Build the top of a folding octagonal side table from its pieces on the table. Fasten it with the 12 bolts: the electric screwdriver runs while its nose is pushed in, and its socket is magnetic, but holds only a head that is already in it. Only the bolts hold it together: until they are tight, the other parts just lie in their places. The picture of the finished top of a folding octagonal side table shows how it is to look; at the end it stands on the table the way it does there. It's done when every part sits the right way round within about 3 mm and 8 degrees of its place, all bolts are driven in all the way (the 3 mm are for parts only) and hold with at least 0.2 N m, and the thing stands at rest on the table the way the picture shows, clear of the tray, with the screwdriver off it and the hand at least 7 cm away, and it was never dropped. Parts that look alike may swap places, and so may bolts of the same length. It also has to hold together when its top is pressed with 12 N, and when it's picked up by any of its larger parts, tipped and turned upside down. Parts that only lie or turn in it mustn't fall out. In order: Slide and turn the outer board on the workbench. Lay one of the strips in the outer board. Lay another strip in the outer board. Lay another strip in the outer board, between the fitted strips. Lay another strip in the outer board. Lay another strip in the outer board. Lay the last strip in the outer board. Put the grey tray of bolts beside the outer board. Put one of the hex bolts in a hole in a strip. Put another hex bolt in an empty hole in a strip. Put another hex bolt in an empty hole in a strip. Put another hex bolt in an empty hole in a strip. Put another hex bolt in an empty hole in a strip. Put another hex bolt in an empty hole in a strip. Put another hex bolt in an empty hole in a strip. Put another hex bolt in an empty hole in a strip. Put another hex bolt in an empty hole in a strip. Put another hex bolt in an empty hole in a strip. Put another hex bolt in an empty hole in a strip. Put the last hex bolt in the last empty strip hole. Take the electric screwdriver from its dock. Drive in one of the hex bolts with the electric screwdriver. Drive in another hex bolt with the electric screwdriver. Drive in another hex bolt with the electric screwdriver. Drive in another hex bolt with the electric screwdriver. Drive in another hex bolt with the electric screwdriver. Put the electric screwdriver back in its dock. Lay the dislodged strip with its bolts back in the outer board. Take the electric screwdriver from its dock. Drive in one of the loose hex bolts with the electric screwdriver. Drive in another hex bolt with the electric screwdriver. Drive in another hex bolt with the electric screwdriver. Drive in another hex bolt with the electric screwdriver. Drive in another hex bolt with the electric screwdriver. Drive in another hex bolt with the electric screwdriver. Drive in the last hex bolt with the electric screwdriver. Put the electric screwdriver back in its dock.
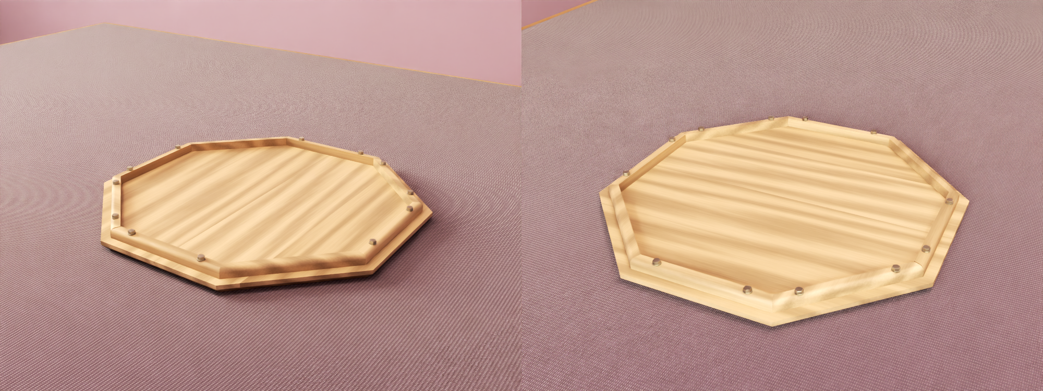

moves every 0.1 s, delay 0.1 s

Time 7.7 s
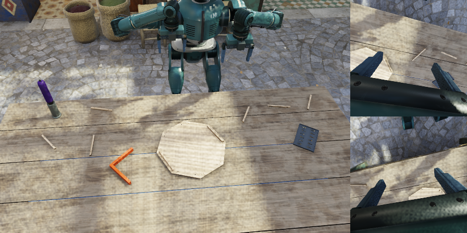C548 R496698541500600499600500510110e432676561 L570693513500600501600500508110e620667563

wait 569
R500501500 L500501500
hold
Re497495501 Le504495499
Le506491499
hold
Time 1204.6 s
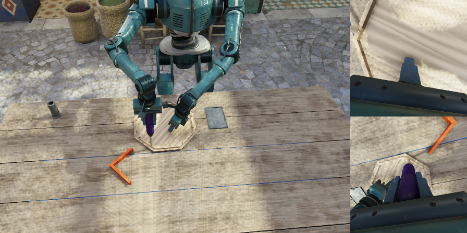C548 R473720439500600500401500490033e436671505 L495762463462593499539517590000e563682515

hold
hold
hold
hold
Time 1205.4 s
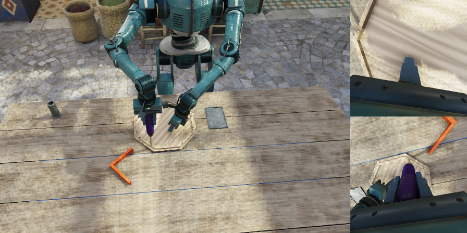C548 R473720439500600500401500490033e436671505 L495762463462593499539517590000e563682515

hold
hold
hold
hold
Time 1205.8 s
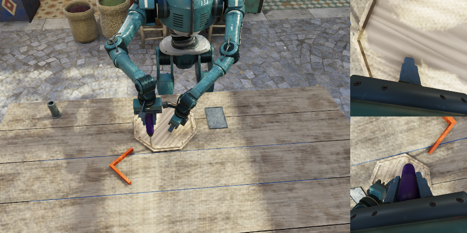C548 R473720439500600500401500490033e436671505 L495762463462593499539517590000e563682515

hold
hold
hold
hold
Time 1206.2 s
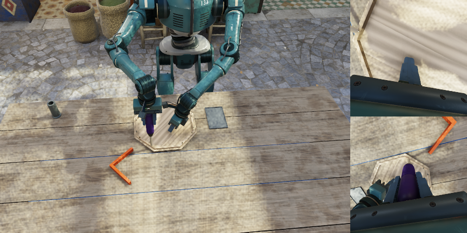C548 R473720439500600500401500490033e436671505 L495762463462593499539517590000e563682515

hold
hold
hold
hold
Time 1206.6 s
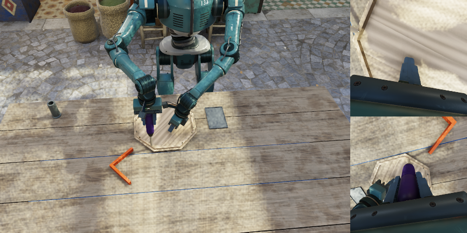C548 R473720439500600500401500490033e436671505 L495762463462593499539517590000e563682515

hold
hold
hold
hold
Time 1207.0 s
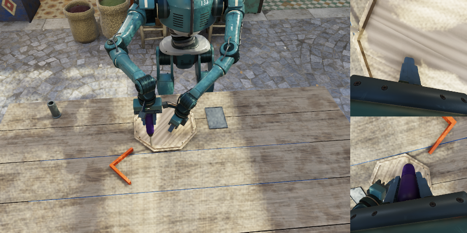C548 R473720439500600500401500490033e436671505 L495762463462593499539517590000e563682515

hold
hold
hold
hold
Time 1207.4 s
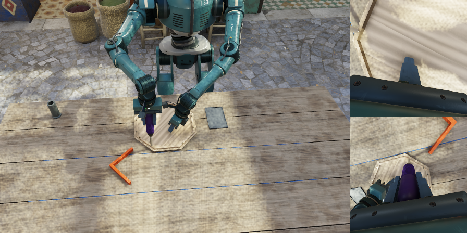C548 R473720439500600500401500490033e436671505 L495762463462593499539517590000e563682515

hold
hold
hold
hold
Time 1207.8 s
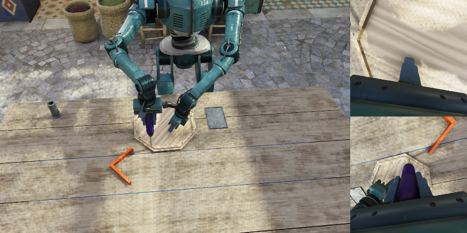C548 R473720439500600500401500490033e436671505 L495762463462593499539517590000e563682515

hold
hold
hold
hold
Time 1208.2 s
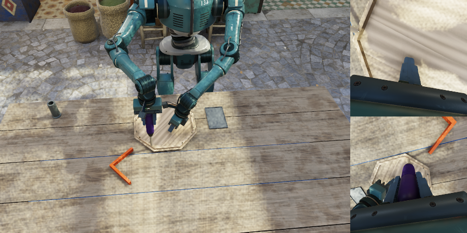C548 R473720439500600500401500490033e436671505 L495762463462593499539517590000e563682515

hold
hold
hold
hold
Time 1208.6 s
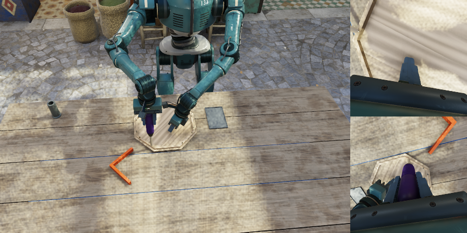C548 R473720439500600500401500490033e436671505 L495762463462593499539517590000e563682515

hold
hold
hold
hold
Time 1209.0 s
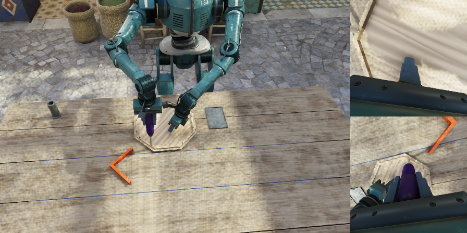C548 R473720439500600500401500490033e436671505 L495762463462593499539517590000e563682515

R499505500
hold
hold
R499505499
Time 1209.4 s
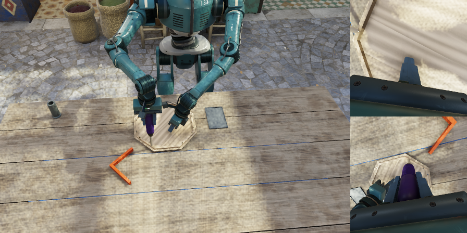C548 R473720439500600500401500490033e436671505 L495762463462593499539517590000e563682515

hold
hold
R500505500
R499506500
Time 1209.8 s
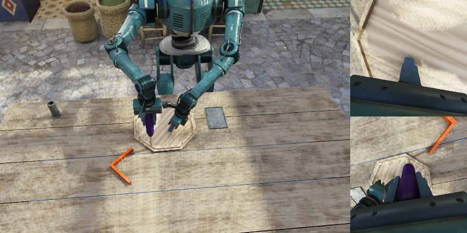C548 R473721439500600500401500490033e436671505 L495762463462593499539517590000e563682515

hold
hold
hold
hold
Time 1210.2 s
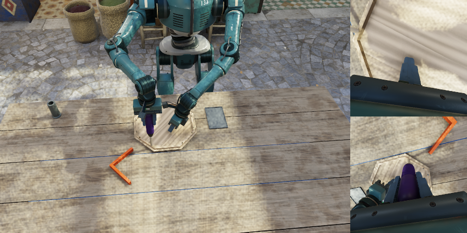C548 R473721439501600500401501490033e436671505 L495762463462593499539517590000e563683515

R500506500
hold
R500506500
R499506499
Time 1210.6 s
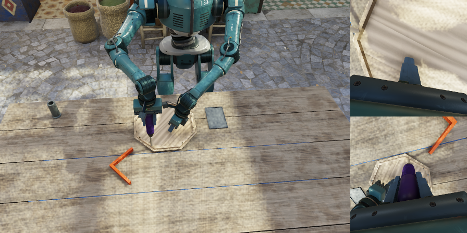C548 R473721439500600500401500490033e436671505 L495762463462593499539517590000e563683515

hold
hold
R500506500
hold
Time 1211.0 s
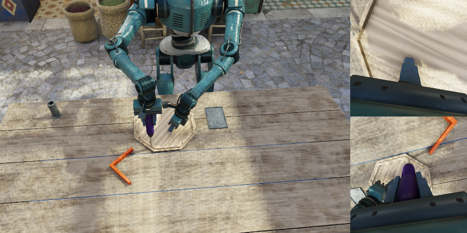C548 R473721439500600500401500490033e436671505 L495762463462593499539517590000e563683515

hold
hold
R499506500
R499507499
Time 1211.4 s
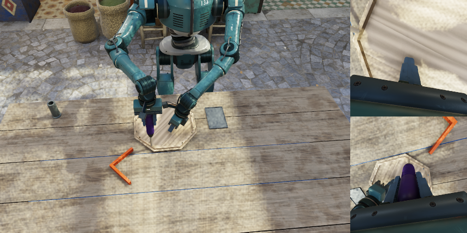C548 R473722439500600500401500490033e436671505 L495762463462593499539517590000e563683515

hold
hold
hold
R500507500
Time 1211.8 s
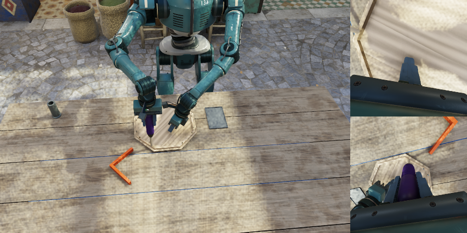C548 R473722439500600500401500490033e436671505 L495762463462593499539517590000e563683515

hold
hold
hold
hold
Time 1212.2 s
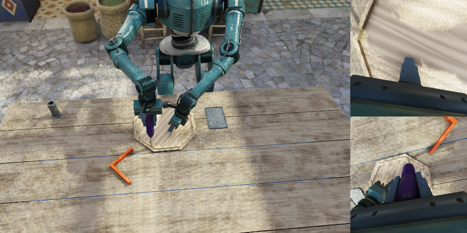C548 R473722439500600500401500490033e436671505 L495762463462593499539517590000e563683515

hold
hold
hold
hold
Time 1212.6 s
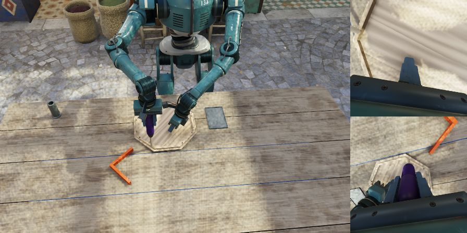C548 R473722439500600500401500490033e436671505 L495762463462593499539517590000e563683515

hold
hold
hold
hold
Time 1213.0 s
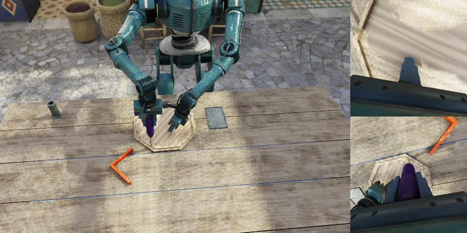C548 R473722439500600500401500490033e436671505 L495762463462593499539517590000e563683515

hold
hold
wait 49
R499504500
R499499500
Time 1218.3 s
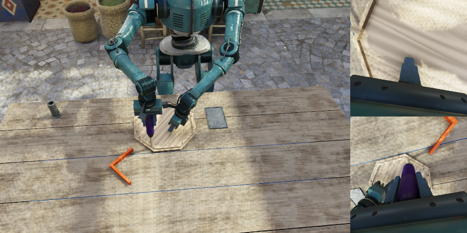C548 R473722439500600500401500490033e436671505 L495762463462593499539517590000e563683515

R499492500
R498483501
R493476507
R484481516
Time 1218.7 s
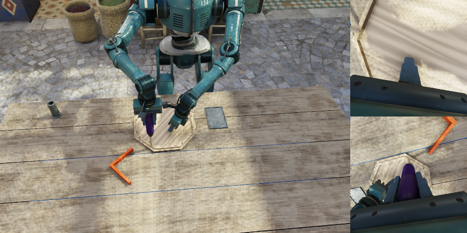C548 R472716440500600500400500490033e434669505 L495762463462593500539516591000e563682515

R475491525
R469496531
R469496531
R472497528
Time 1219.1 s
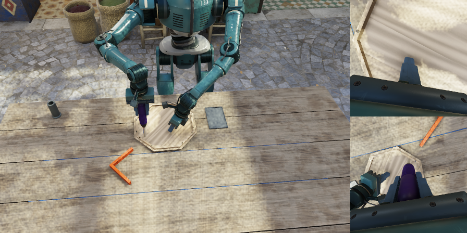C548 R462714450500600500400500490033e418670514 L495762463462593500539516591000e563682515

R478497522
R485498514
R492499507
R497499503
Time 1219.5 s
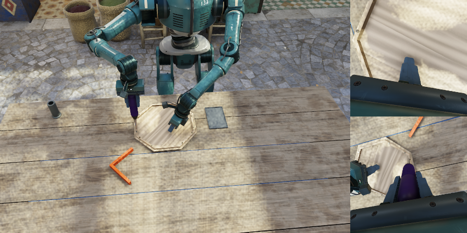C548 R454713459500600500400500490033e410670520 L495762463462593500539516591000e563682515

hold
hold
hold
hold
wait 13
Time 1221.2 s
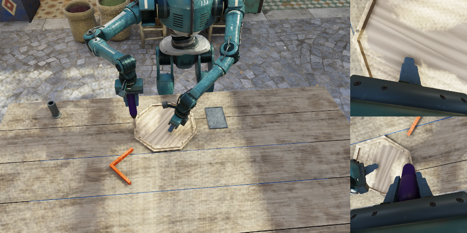C548 R453713459500600500400500490033e410669520 L495762463462593500539516591000e563682515

hold
hold
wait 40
R500501499
R500504499
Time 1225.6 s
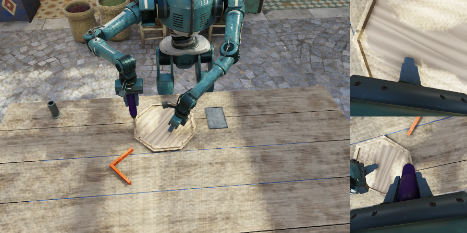C548 R453713459500600500400500490033e410670520 L495762463462593500539516591000e563682515

R501507500
R501510500
R500511500
R500510499
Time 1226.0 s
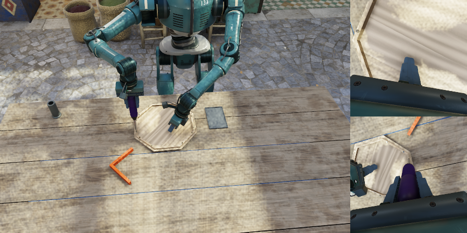C548 R454717459500600500400500490033e410671520 L495762463462593500539516591000e563682515

R500507499
hold
hold
hold
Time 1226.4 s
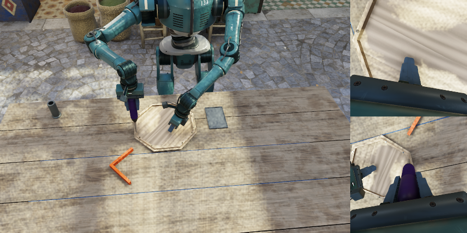C548 R454719459500600500400500490033e410672520 L495762463462593500539516591000e563682515

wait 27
R500500500
hold
R500501500
R500502500e499497501
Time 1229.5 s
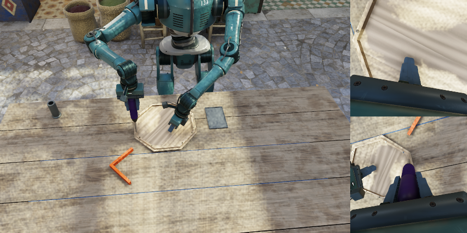C548 R454719459500600500400500490033e410672520 L495762463462593500539516591000e563682515

R500503500
R500504500
R500506500
R500506500
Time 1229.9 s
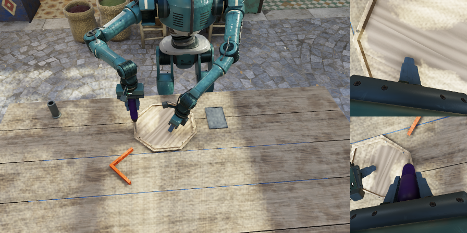C548 R454720459500600500400500490033e410671520 L495762463462593499539517591000e563682515

R500506500
hold
hold
R500504500
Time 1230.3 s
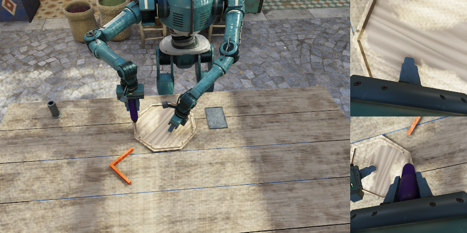C548 R454720459500600500400500490033e410671520 L495762463462593499539517591000e563682515

hold
hold
R500505499
hold
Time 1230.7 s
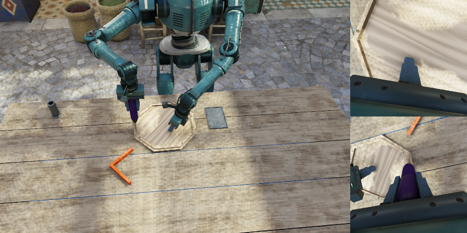C548 R454720459500600500400500490033e410672520 L495762463462593499539517591000e563682515

hold
hold
hold
hold
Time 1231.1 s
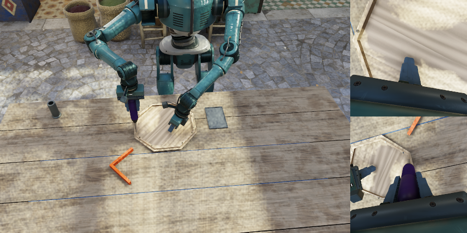C548 R454720459500600500400500490033e410672520 L495762463462593499539517591000e563682515

hold
hold
hold
hold
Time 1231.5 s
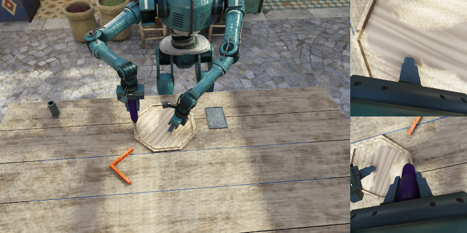C548 R454721459500600500400500490033e410672520 L495762463462593499539517591000e563682515

R500504500
hold
hold
hold
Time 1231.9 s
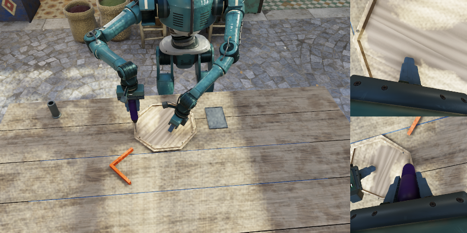C548 R454721459500600500400500490033e410672520 L495762463462593499539517591000e563682515

hold
hold
hold
hold
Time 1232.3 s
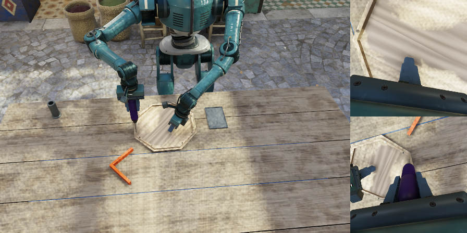C548 R454721459500600500400500490033e410672520 L495762463462593499539517591000e563682515

R500504499
hold
hold
R499504500
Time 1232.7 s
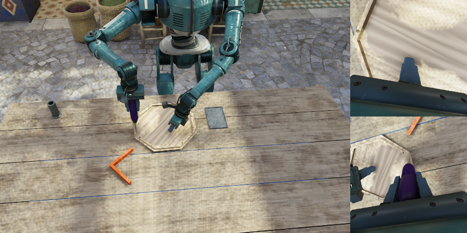C548 R454721459500600500400500490033e410672520 L495762463462593499539517591000e563682515

R499505500
hold
hold
R500505500
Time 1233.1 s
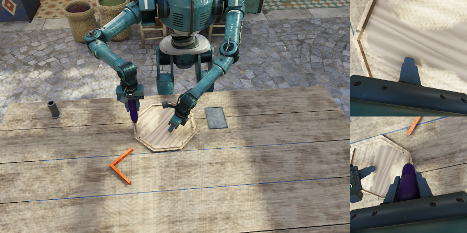C548 R454721459500600500400500490033e410672521 L495762463462593499539517591000e563682515

hold
R500505500
hold
R500505500
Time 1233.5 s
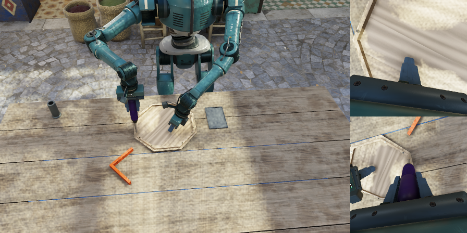C548 R454721459500600500400500490033e410672521 L495762463462593499539517591000e563682515

hold
R500505500
hold
R500506500
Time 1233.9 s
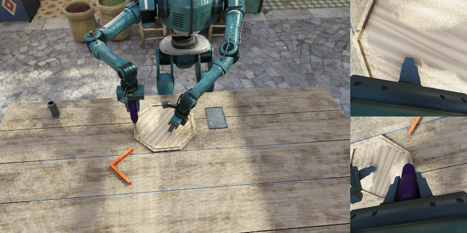C548 R454721459500600500400500490033e410672521 L495762463462593499539517591000e563682515

hold
hold
hold
R500506500
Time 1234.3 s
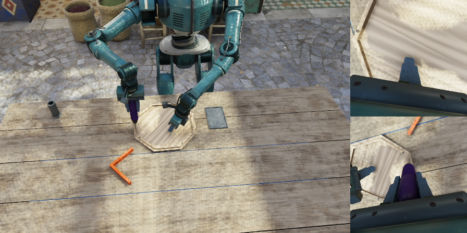C548 R454722459500600500400500490033e410672521 L495762463462593499539517591000e563682515

hold
hold
R500506500
R499506500
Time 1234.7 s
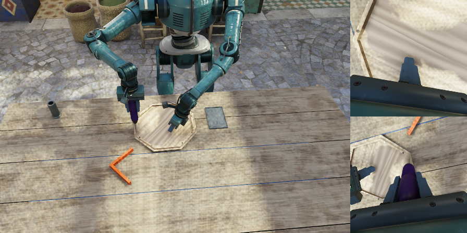C548 R454722459500600500400500490033e410672521 L495762463462593499539517591000e563682515

R499506500
R499506500
hold
hold
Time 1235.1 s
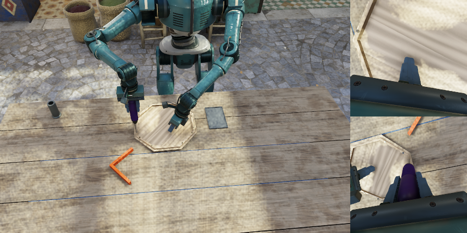C548 R454722459500600500401500489033e410672521 L495762463462592499539517591000e563682515

R499507500
hold
R500507500
hold
hold
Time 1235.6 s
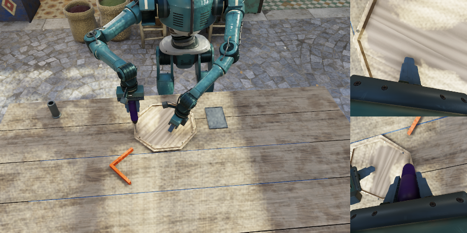C548 R454722459500600500400500490033e410672521 L495762463462592499539517591000e563682515

hold
hold
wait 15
R500503500
R500498500
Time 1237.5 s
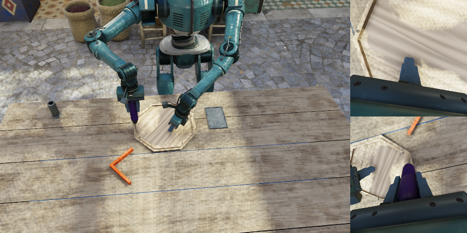C548 R454722459500600500400500490033e410672521 L495762463462593499539517591000e563682515

R499488501
R498479504
R497476516
R497484530
